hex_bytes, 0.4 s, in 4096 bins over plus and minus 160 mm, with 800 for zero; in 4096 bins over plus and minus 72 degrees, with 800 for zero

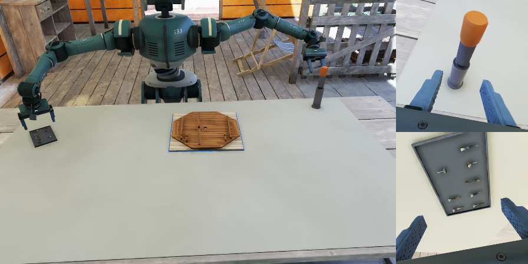R -736 724 1182, -19 94 29, -83 0 -56, 108. L 615 620 1503, 3 60 -80, -100 0 -4, 55. Base. Camera 793, -1 55 83, 100 1 0

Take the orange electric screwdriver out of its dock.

8008008008008008000587E5810A6F80B7F17F8864800800800
